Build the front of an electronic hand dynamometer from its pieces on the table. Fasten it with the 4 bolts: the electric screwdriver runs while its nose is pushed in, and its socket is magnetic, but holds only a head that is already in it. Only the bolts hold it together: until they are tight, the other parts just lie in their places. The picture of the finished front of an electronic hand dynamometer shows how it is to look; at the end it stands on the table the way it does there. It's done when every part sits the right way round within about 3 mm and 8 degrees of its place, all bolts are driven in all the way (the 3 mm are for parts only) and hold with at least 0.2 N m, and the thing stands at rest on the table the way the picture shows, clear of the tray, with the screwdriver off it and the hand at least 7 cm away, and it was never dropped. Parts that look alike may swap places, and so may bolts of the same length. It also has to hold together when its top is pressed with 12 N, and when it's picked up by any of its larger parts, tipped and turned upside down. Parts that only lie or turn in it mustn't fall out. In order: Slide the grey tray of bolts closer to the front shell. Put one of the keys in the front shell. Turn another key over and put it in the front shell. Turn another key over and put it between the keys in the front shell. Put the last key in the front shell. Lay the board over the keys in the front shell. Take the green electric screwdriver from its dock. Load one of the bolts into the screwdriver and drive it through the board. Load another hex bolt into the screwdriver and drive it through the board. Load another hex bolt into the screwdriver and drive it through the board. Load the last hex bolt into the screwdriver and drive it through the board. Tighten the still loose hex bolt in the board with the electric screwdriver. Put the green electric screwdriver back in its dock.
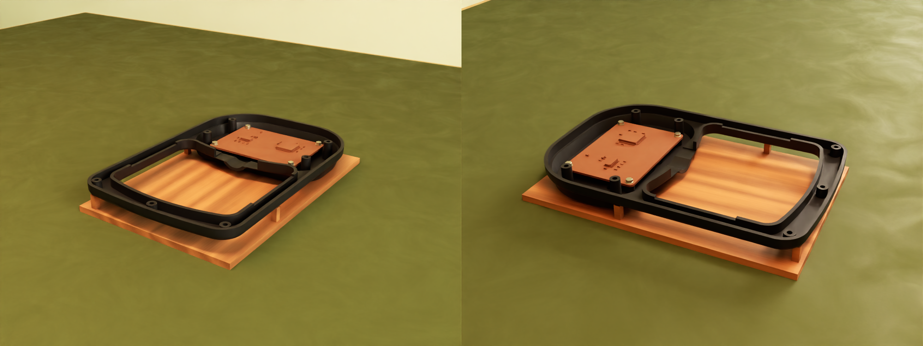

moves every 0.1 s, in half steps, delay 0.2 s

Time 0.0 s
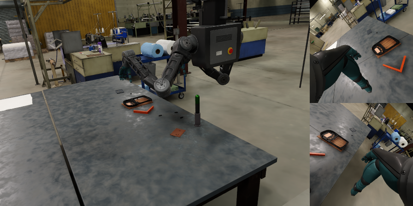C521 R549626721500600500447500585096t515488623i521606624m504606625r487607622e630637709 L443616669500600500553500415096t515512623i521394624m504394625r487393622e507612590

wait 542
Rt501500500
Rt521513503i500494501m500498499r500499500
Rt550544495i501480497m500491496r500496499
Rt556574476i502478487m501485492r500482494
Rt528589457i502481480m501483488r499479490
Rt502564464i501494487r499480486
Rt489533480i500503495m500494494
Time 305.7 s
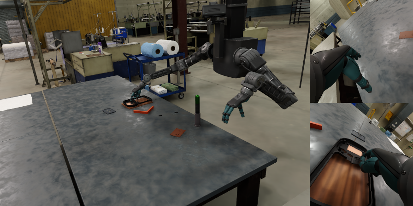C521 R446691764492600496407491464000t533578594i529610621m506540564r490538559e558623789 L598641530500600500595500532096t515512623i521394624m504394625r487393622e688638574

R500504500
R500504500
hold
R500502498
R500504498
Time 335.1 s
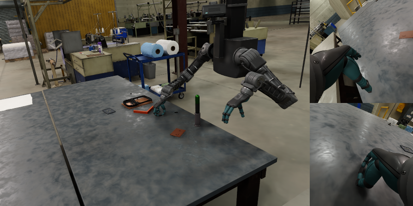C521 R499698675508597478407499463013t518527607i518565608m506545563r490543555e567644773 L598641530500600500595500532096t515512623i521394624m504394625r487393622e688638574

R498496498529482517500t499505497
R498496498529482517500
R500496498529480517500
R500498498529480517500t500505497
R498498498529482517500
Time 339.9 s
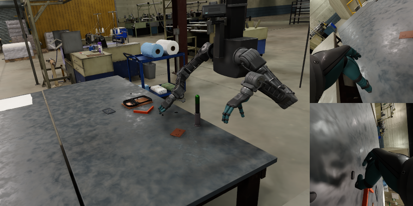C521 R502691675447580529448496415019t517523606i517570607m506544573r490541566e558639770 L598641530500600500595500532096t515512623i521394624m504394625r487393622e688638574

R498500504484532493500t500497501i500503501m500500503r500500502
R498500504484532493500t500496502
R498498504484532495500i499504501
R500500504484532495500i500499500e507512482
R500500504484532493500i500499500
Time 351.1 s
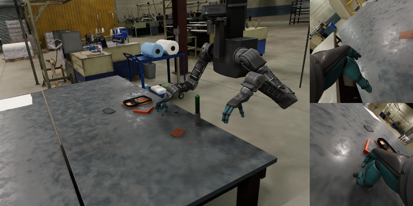C521 R503692679500600500409500541009t518530607i518564608m507544574r490541566e573656747 L598641530500600500595500532096t515512623i521394624m504394625r487393622e688638574

R498500502496464496500
R498500500494462496500t500499500i500501500
R498500500494460496500e490484544
R498498500494462496500
R496498500494462498500
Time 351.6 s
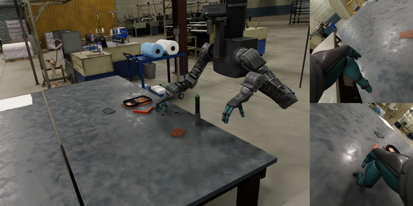C521 R502692679503600497402504517010t518529607i518565608m507544574r490541566e572654755 L598641530500600500595500532096t515512623i521394624m504394625r487393622e688638574

R496500500494462498500t499499500i499501500
R498502500494462496500
R496500500494462496500t500498500i500501500
R496498500494462496500t500499500
R498500500494462496500t500499500i500501500
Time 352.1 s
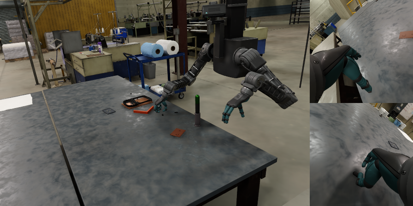C521 R502692679508599494403507478012t517528607i517566608m507544574r490541566e570650765 L598641530500600500595500532096t515512623i521394624m504394625r487393622e688638574

R498502498494462496500
R498500498494462496500t500499500i500501500
R496498498494462496500
R498500500494462496500t500499500i500501500
R498500500494462498500t500499500
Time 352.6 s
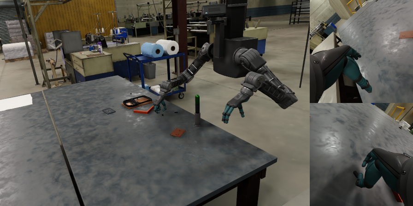C521 R501692678514599494416508446014t517527607i517568608m507544574r490541566e566645770 L598641530500600500595500532096t515512623i521394624m504394625r487393622e688638574

R498502500494462496500t500498500i500501500
R498500498494462496500
R496500498494462496500i500501500
R496500498494462496500
R498500498494460496500t499499500i499501500
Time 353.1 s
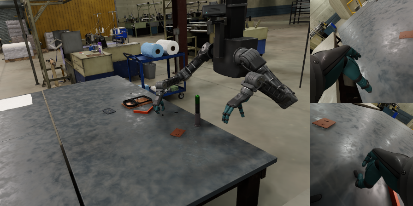C521 R501692678520598495440508420017t517525607i517569608m507544574r490541566e561641771 L598641530500600500595500532096t515512623i521394624m504394625r487393622e688638574

R500500498494460498500
R498500498494462498500i500501500
R498502498496462496500t500499500
R498500498496462496500i500501500
R498500498496464496500
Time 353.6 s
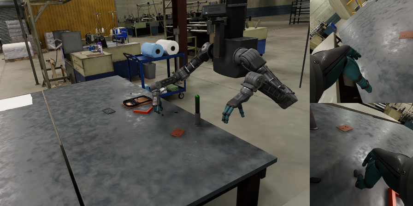C521 R501692678524597497472504404018t517524607i517570608m507544574r490541566e556639766 L598641530500600500595500532096t515512623i521394624m504394625r487393622e688637574

R498500498496466498500
R498500498496472498500
R500500500498480498500
R500500500498490498500
hold
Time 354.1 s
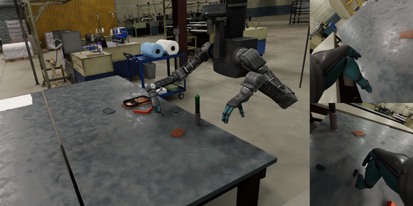C521 R500692677527596501503501400020t517523607i517571608m507544574r490541566e551637758 L598641530500600500595500532096t515512623i521394624m504394625r487393622e688637574

hold
hold
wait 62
R504504500
R508506502
R510508502
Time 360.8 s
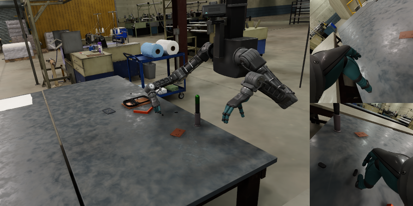C521 R500692677528596502507500400020t517523607i517571608m507544574r490541566e550637757 L598641530500600500595500532096t515512623i521394624m504394625r487393622e688638574

R510508502
R508508500502500500500
R508508500
R510506500
R510508502
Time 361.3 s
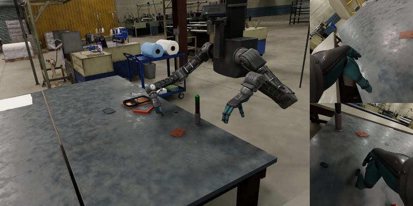C521 R502694678528596502507500400020t517523607i517571608m507544574r490541566e552638758 L598641530500600500595500532096t515512623i521394624m504394625r487393622e688638574

R508510500500502500500
R504510500
R502510498
R500512498
R500510498
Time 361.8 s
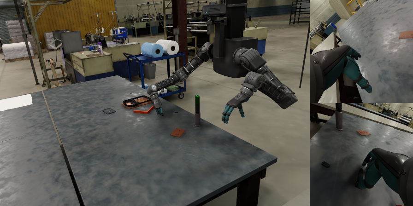C521 R505696678528596502506501400020t517523607i517571608m507544574r490541566e553639759 L598641530500600500595500532096t515512623i521394624m504394625r487393622e688638574

R500506500
R500504502
R500506502
R500506500
R500506498
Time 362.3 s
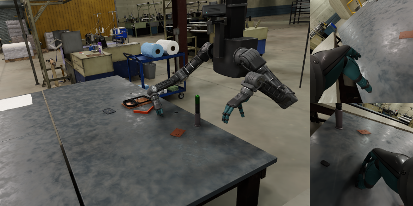C521 R505698678528596502506501400020t517523607i517571608m507544574r490541566e553639758 L598641530500600500595500532096t515512623i521394624m504394625r487393622e688638574

R500500500
hold
Ri500501500
hold
hold
hold
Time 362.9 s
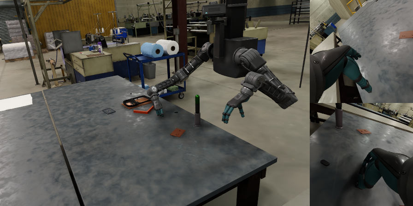C521 R505699678528596502506501400020t517523606i517571608m507544574r490541566e553639758 L598641530500600500595500532096t515512623i521394624m504394625r487393622e688638574

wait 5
R500504500
hold
hold
Rt500505500i500495500
hold
Ri500495500
Ri501495500
R502504498i501495500
Rt499498500i500499500
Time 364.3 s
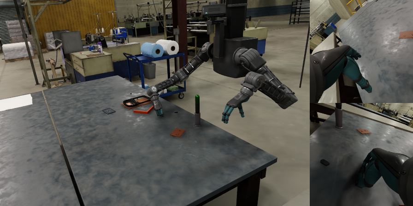C521 R504699678528596502506501400014t518526606i517567607m507544574r490541566e553639758 L598641530500600500595500532096t515512623i521394624m504394625r487393622e688638574

R502504500t499501499i500498499m500500499r500500499
Rt500504498i501497498m500500497r500500497
Rt500506498i501496498
Rt500506498i501493497m500500497r500500497
Rm500500497r500500497
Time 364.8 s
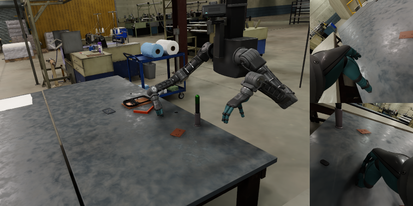C521 R504699678527596502506501400013t518527606i518565608m507544572r490541564e553640758 L598641530500600500595500532096t515512623i521394624m504394625r487393622e688638574

Rm500500497
Rm500500497r500501497
Rm500500497
Rm500500497r500501497
Rm500500497
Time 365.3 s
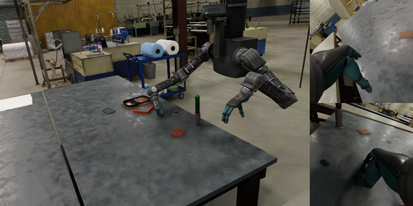C521 R504699678528596502506501400013t518527606i517566608m507544568r490541560e553639758 L598641530500600500595500532096t515512623i521394624m504394625r487393622e688638574

Rm500500497r500501498
Rm500501498
Rm500501498r500501499
R502502500
R502500500
R502498500500500504500
R502496500497500514500
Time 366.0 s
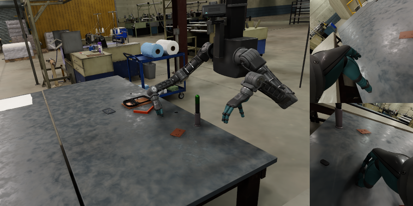C521 R504699678527596502506501400013t518527606i517566608m507545563r490543556e553639758 L598641530500600500595500532096t515512623i521394624m504394625r487393622e688638574

R500494500497500526500
R500496500498500534500
R500496500498500536500
R500496500496498538500
R498496500496498538500
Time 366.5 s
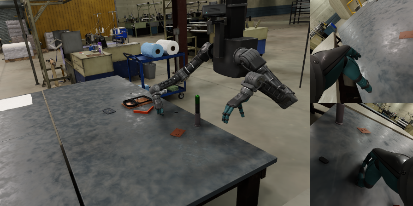C521 R504698678512599501506501400013t518527607i517565608m507545562r490543556e556640764 L598641530500600500595500532096t515512623i521394624m504394625r487393622e688638574

R500498500496500538500
R500498500496500538500
R500498498496500538500
R500498500498500536500
R500500500498500538500
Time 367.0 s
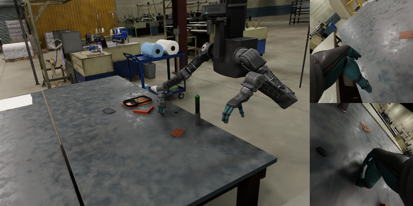C521 R502697678478597498507500400013t518527607i517565608m507545562r490543556e563641773 L598641530500600500595500532096t515512623i521394624m504394625r487393622e688638574

R500502502498500538500
R500504500496500538500
R498504500496500538500
R498504498498500538500
R498504498498500538500
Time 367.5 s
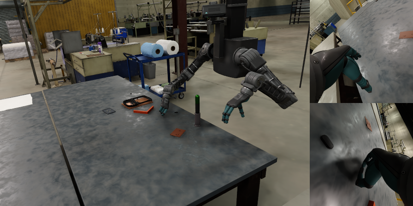C521 R501697678446584497507500400013t518527607i517565608m507545562r490543556e570643778 L598641530500600500595500532096t515512623i521394624m504394625r487393622e688638574

R498502498496500538500
R500504500498500536500
R500506500498500534500
R506506500499500528500
R516508503
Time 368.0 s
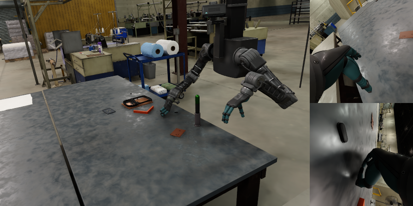C521 R499696677424564495507500400013t518527607i517565608m507545562r490543556e583650778 L598641530500600500595500532096t515512623i521394624m504394625r487393622e688638574

R524508503t500503499i500497499
R528506503t501500500i500501500
R528502501500500496500t501498500i500503500
R522494501501500488500t501495502i500505500
R514484501501500478500t500492502i499507500m500499502r500499502
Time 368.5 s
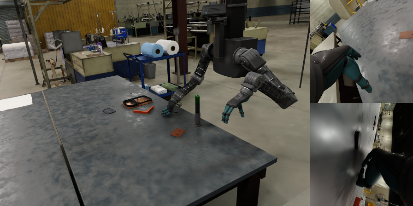C521 R502697677414551494507500400012t516528607i518564608m507545562r490543556e593654776 L598641530500600500595500532096t515512623i521394624m504394625r487393622e688638574

R504474500502500468500t500494500m500499506r500499505
R502472500504500464500t500498498m500499508r500497506
R502474500504500466500m500499507r500498506
R504480500501500472500m500500505r500499505
R502490500501500484500m500500503
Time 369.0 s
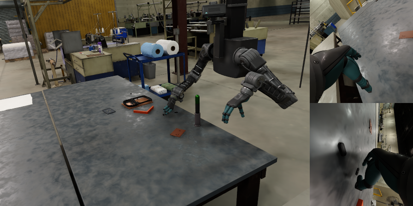C521 R507693678427568495507500400023t517520607i517572607m507544568r490541560e584649781 L598641530500600500595500532096t515512623i521394624m504394625r487393622e688638574

Rm500500502
Rr500500501
hold
hold
hold
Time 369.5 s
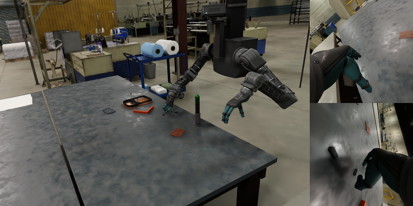C521 R508691678436577496507500400022t517521606i517572607m507543574r490540565e578645782 L598641530500600500595500532096t515512623i521394624m504394625r487393622e688637574

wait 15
R500500500500504500500t500501500
R500498500496510496500
R500498500494516494500i500499500
R498498502492524492500t500504500i501496499m500500499r500500499
R496500502490530490500t500506499i501493498m500500497r500500497
R496500502489532487500t500509498i501491497
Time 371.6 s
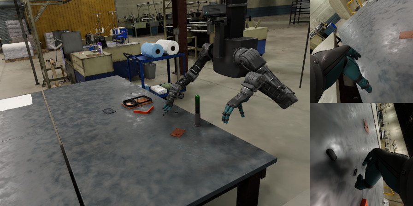C521 R508691678438578498500498400021t517522606i517572607m507543574r490540566e580647780 L598641530500600500595500532096t515512623i521394624m504394625r487393622e688638574

R496500502489532487500t500505499i500496499m500500497r500500497
R496500504489534487500t500496501i499505502m500500503r500500503
R496500502489534487500t500495502i499506503
R496500502491532488500
R496498502490532490500i500500501
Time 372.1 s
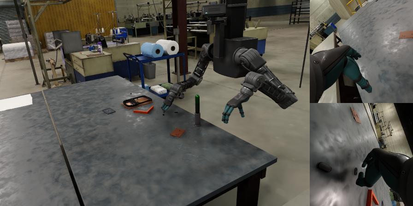C521 R507691679446584506475491404009t517530605i518564605m507543570r490540562e588655773 L598641530500600500595500532096t515512623i521394624m504394625r487393622e688638574

R496498504490532490500i500499500
R498500504489534487500t500502499i500498499
R496500504489534487500t500501500i500499500
R496500502489532487500t500501500i500499500
R496500504491532488500t500504499i500496499m500500499r500500498
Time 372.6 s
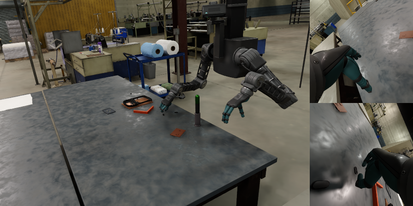C521 R506691680460591512443486419016t517525606i517568608m507543574r490540566e596660763 L598641530500600500595500532096t515512623i521394624m504394625r487393622e688638574

R496500504491532488500t500507498i501493497m500500497r500500497
R496500504491532488500t501510497i502491496e507506470
R496500504491534488500t501505499i501496499m500500497r500500497e493502484
R496500506491534488500t500495502i499505503m500500502r500500502e486500493
R496500506489532487500t500494502i499506503e484500495
